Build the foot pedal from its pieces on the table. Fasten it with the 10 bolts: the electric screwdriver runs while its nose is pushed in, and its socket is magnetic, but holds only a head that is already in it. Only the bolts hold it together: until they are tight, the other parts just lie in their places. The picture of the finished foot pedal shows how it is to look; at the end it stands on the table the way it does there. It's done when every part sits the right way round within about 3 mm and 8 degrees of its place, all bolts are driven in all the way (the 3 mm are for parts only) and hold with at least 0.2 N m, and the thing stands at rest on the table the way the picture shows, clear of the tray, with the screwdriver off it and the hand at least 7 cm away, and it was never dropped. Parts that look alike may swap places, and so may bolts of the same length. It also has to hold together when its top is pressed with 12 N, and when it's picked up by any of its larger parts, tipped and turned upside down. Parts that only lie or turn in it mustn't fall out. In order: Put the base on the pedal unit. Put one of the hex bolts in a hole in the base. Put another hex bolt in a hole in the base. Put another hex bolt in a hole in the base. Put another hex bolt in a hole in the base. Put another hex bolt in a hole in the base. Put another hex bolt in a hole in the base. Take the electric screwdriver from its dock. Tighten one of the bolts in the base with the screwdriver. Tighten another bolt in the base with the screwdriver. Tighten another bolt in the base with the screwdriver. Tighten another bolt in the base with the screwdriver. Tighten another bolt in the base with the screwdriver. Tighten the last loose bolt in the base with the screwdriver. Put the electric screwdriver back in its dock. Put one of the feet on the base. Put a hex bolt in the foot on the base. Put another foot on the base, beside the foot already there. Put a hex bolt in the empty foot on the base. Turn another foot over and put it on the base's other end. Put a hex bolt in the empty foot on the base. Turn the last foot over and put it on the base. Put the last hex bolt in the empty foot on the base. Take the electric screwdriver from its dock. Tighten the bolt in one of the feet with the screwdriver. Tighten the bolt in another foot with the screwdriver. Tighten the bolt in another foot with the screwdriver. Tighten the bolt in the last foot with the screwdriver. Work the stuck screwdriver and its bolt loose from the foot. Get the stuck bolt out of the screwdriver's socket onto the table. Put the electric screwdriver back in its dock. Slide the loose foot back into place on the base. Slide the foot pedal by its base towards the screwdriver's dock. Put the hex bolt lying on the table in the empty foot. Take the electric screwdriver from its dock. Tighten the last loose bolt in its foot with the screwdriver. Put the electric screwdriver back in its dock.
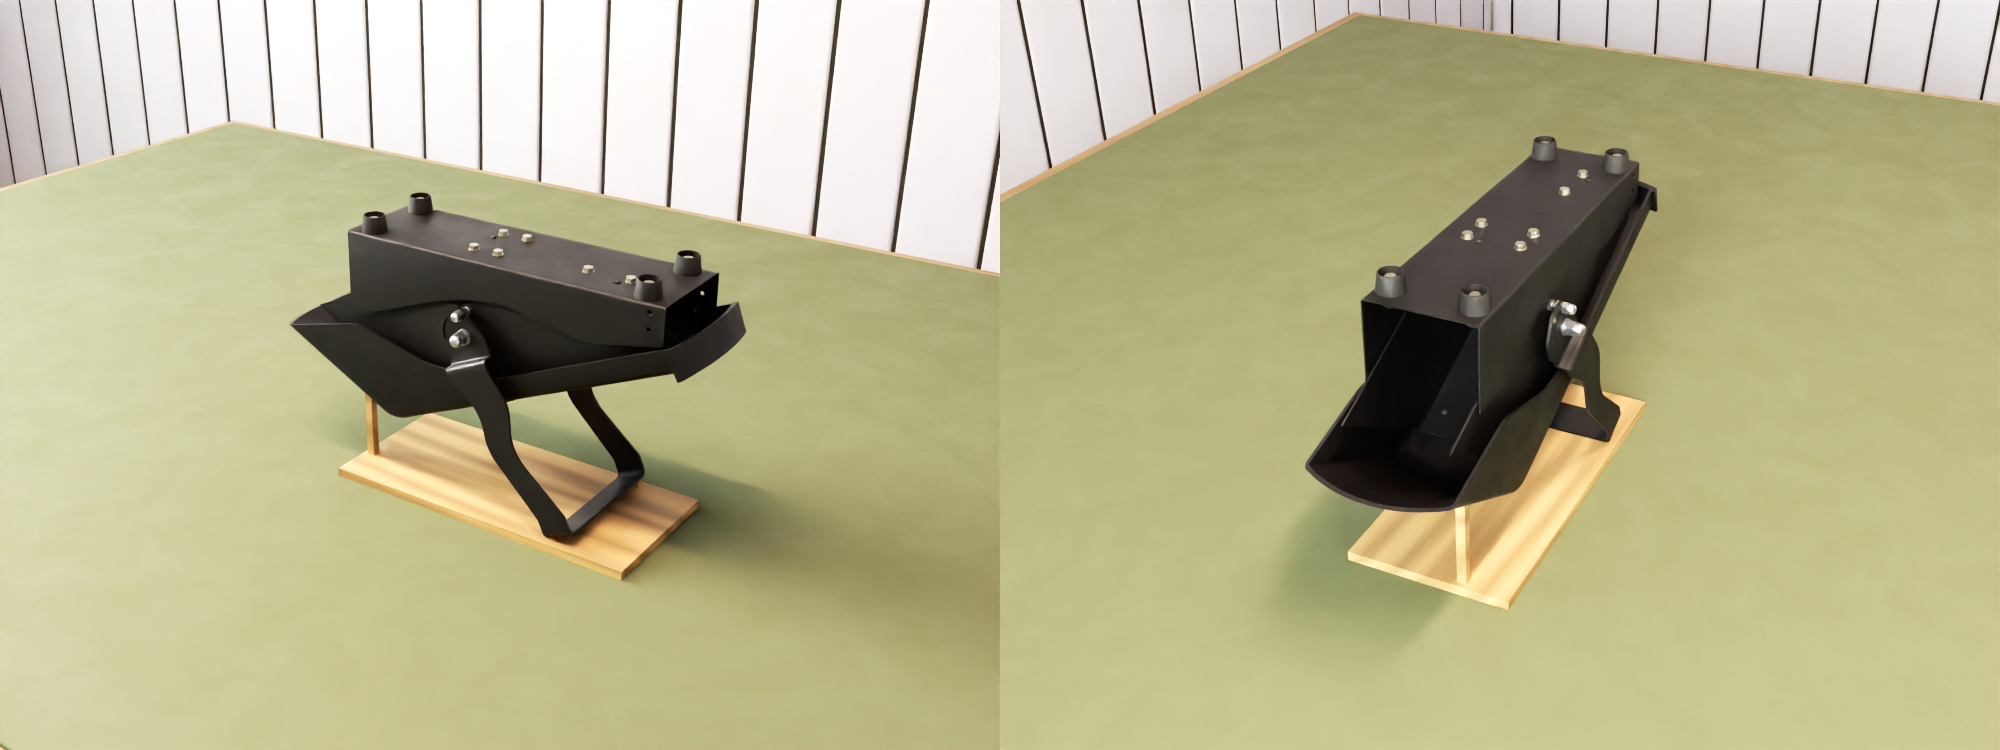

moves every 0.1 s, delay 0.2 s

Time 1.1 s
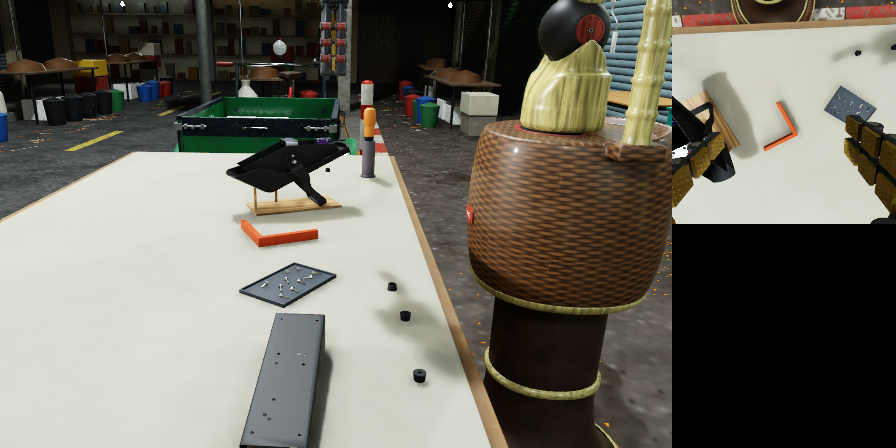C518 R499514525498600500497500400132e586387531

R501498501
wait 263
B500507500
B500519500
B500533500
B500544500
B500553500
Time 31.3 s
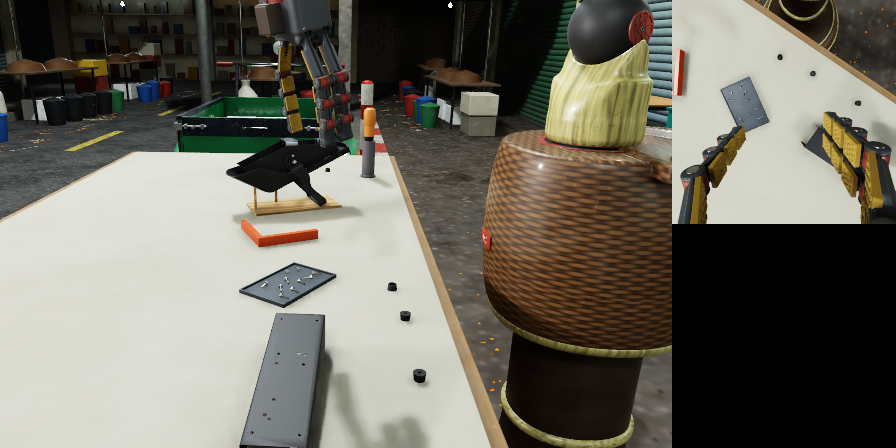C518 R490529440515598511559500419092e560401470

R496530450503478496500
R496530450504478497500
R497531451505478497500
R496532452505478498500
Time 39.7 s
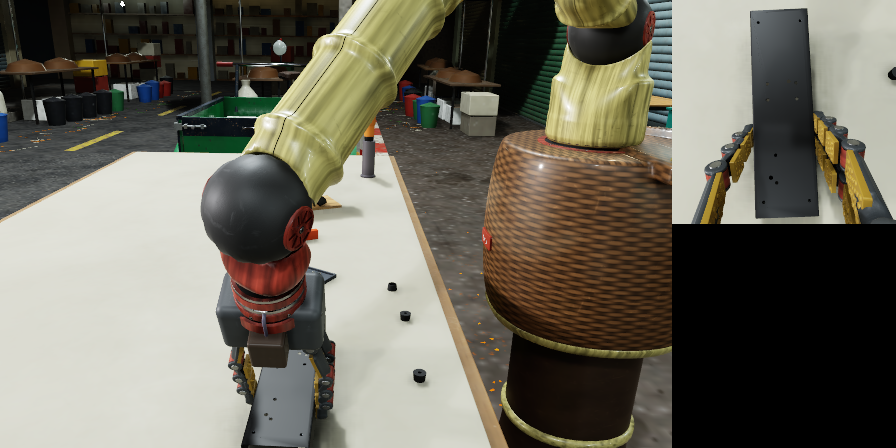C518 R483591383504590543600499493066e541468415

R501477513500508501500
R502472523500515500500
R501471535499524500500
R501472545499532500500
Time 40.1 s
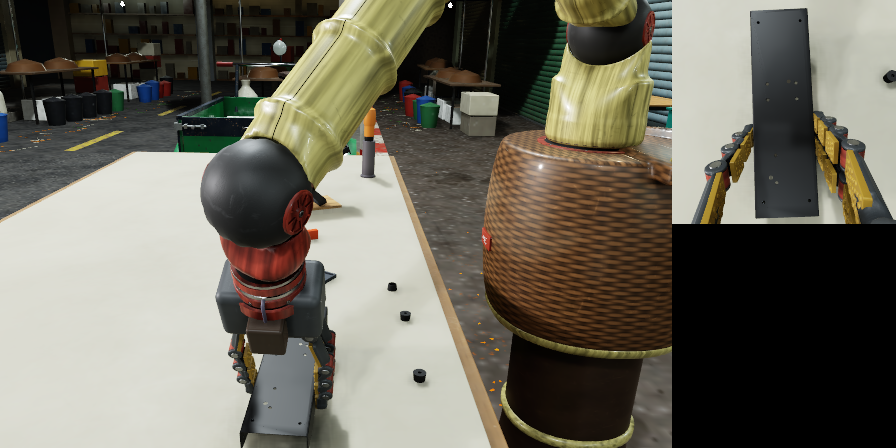C518 R483587385505590543599500489066e542463417

R502473553499537500500
R503473557500539499500
R504473559500539499500
R505474561500540500500
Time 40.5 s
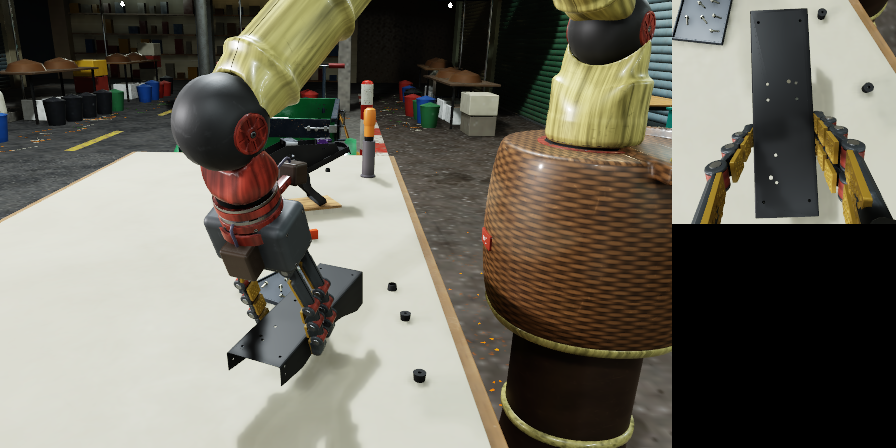C518 R484577402520591535587500452066e537451429

R505474560500540500500
R506474560500539500500
R506474559500539500500
R506476559500539500500
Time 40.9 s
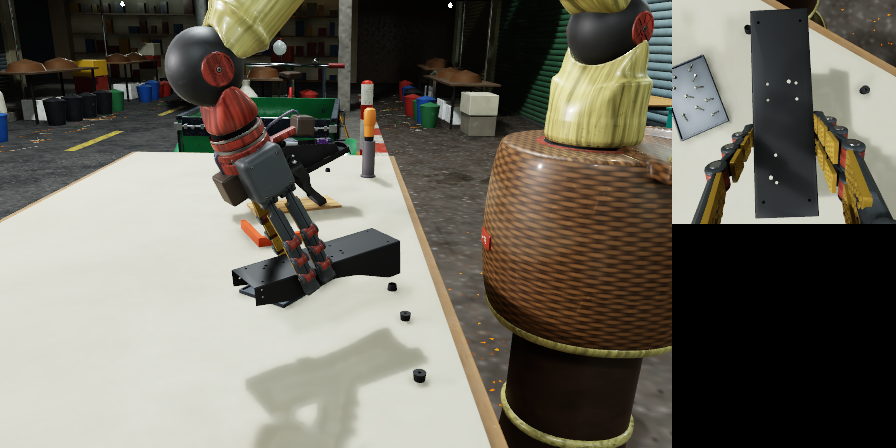C518 R487568425535592519549499413066e533436449

R506478560501539500500
R507480561501539500500
R506481562501539500500
R507482562501539500500
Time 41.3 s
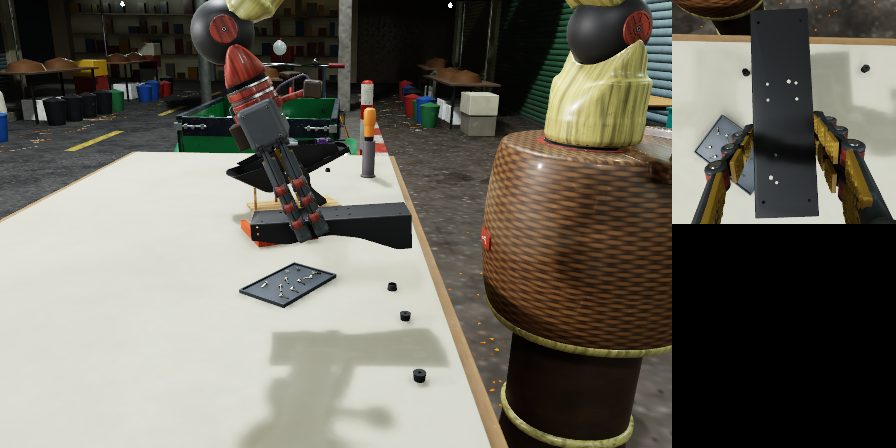C518 R490560449538592497497498400066e535423471

R507483562501539500500
R507484561501538500500
R508484560501538500500
R509484559501538500500
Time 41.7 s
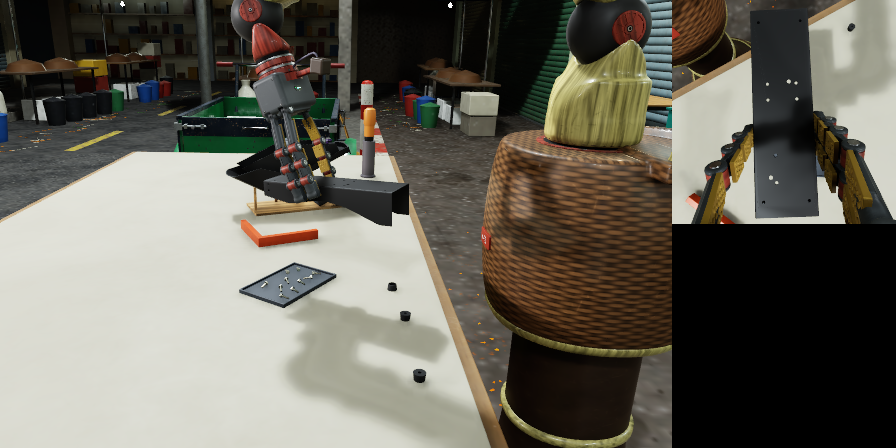C518 R494553472530593478444499417066e542413491

R510485559502539500500
R510487560502539500500
R509489560502539500500
R508490560501538500500
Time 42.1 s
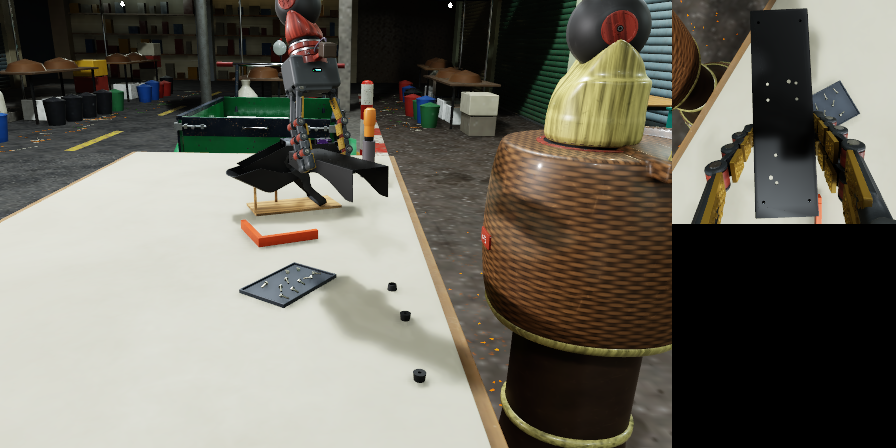C518 R497548495514593466409499458066e554405506

R508492559502538499500
R507493559502538499500
R508494558502539499500
R508493558502539500500
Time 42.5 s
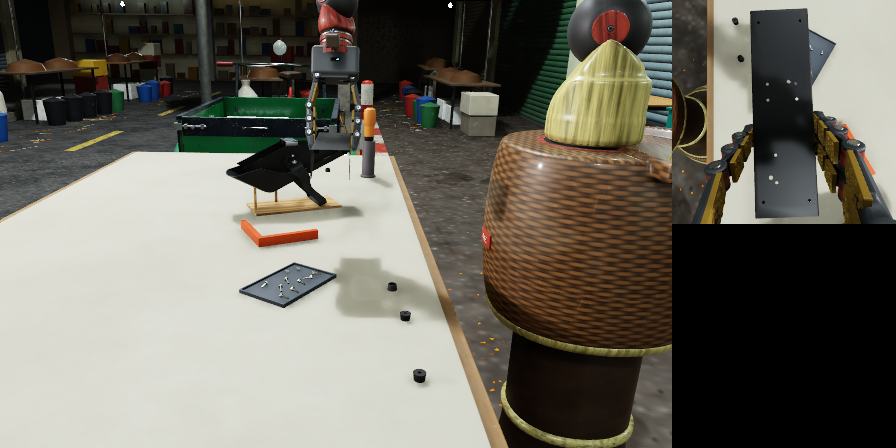C518 R501544518495594465401499511066e565400517

R508494558502538499500
R507494557501538499500
R505495553501536499500
R504494547502533499500
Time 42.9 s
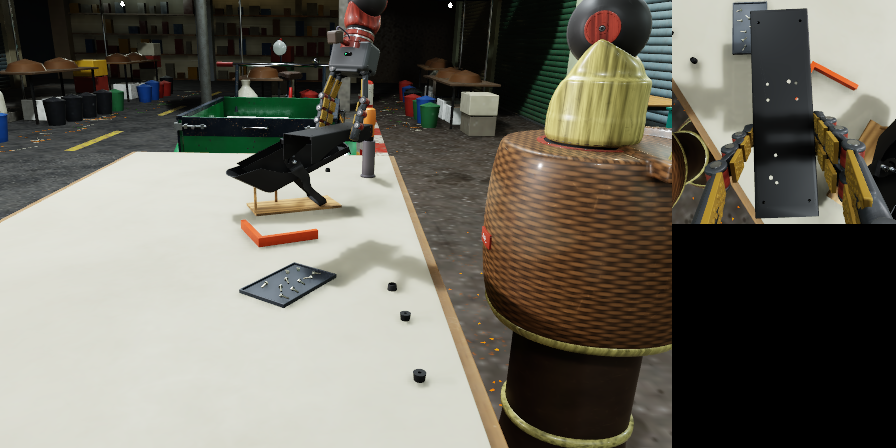C518 R503543540479594474421499561066e574398523

R503494537502525499500
R502495526501518500500
R501497513501509500500
hold
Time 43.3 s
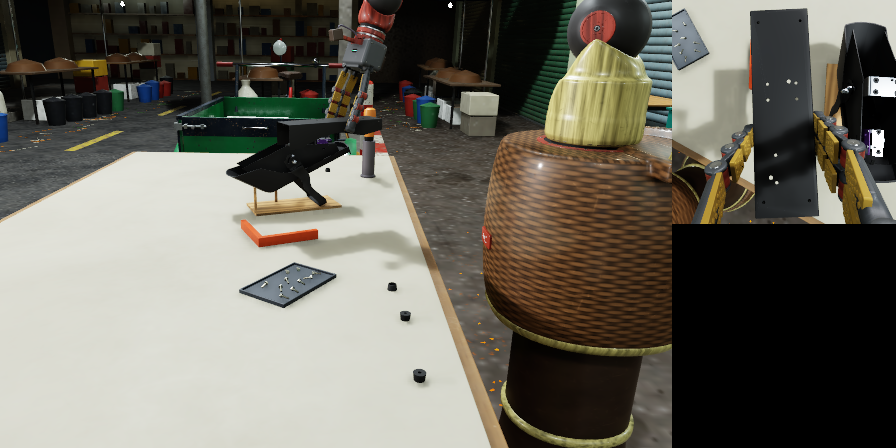C518 R504541560471595486456500590066e578397527

hold
hold
hold
hold
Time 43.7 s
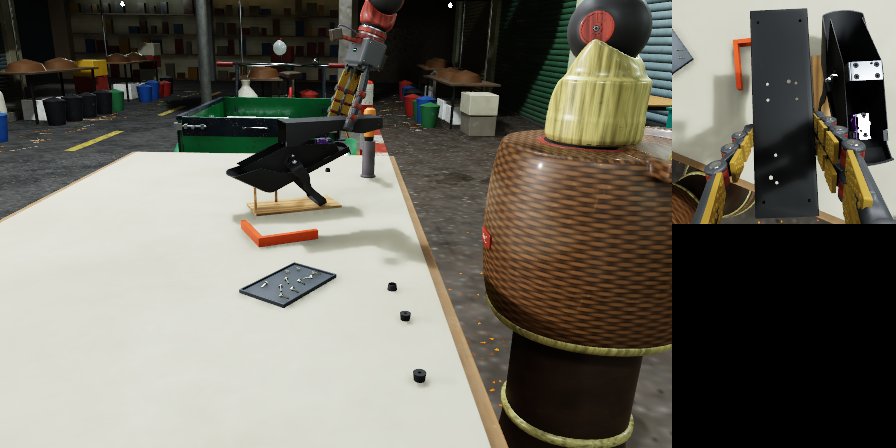C518 R504541563471595489464499593066e578397527

hold
hold
R501497499500500501500
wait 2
R501498499
hold
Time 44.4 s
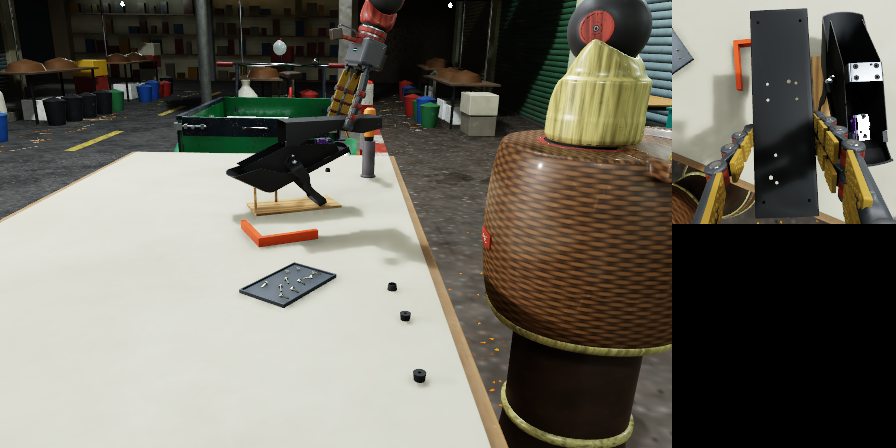C518 R504541563470595489463499593066e578397527

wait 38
R497498505
R491498512
R485499520
R481499525
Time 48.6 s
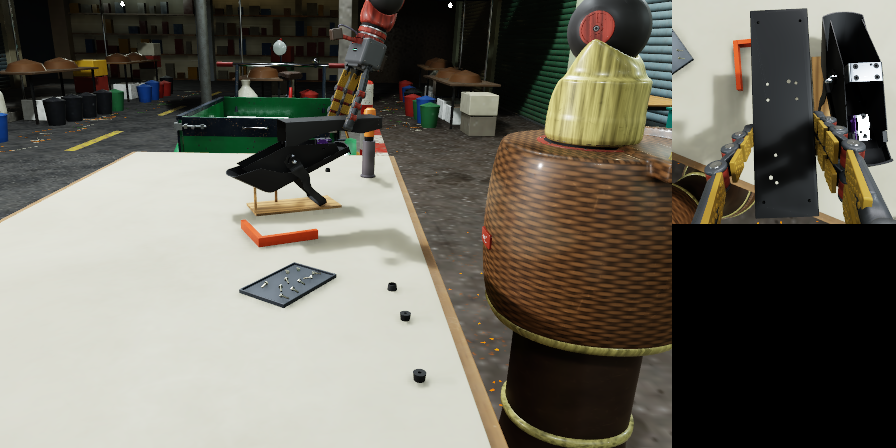C518 R504541564470595489463499593066e578397528

R479498528500500501500
R478497529500501502500
R479497528
R479498527
